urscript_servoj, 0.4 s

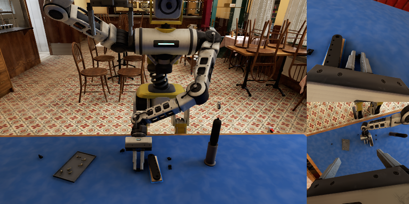R joints 133 46 -89 99 -53 115 -119, 347 -206 516, 0 0 -100, 0 100 0, 110. L joints 53 -15 -115 63 1 -79 -65, 448 -126 15, 85 0 -53, 0 -100 1, 16. Torso joints 447. Base. Camera 1024 -98 588, -90 4 -44, 4 100 2
servoj([2.3193, 0.8086, -1.5504, 1.7264, -0.9263, 2.0124, -2.0683]) # right
rq_move(0) # right
servoj([0.9185, -0.2597, -2.0151, 1.1049, 0.0246, -1.3810, -1.1426]) # left
rq_move(218) # left
set_torso([0.447])
set_base([0.000, 0.000, 0.0000])

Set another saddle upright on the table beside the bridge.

servoj([0.9177, -0.2599, -2.0160, 1.1049, 0.0217, -1.3829, -1.1411]) # left
rq_move(183) # left
